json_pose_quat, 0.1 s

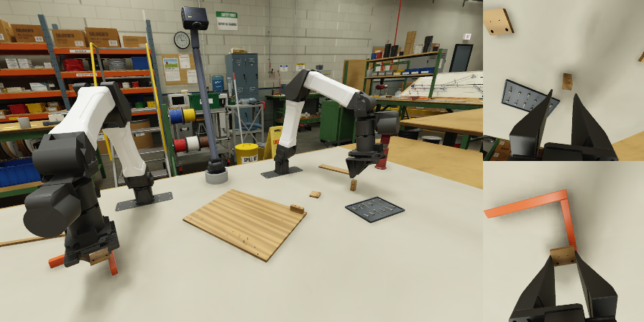R 378 -389 808, 0 0 -100, -21 98 0, 38. L 345 431 832, 15 6 -99, -31 95 1, 38. Camera 891 -222 1161, -88 34 -33, 37 93 -5
{"right": {"position": [0.378, -0.389, 0.808], "rotation": [0.000, 0.107, -0.994, 0.001], "gripper": 0.038}, "left": {"position": [0.345, 0.431, 0.832], "rotation": [0.080, -0.154, 0.985, 0.019], "gripper": 0.038}}

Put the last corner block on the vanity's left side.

{"right": {"position": [0.378, -0.354, 0.807], "rotation": [0.000, 0.212, -0.977, 0.002], "gripper": 0.028}, "left": {"position": [0.339, 0.439, 0.832], "rotation": [0.084, -0.179, 0.980, 0.021]}}
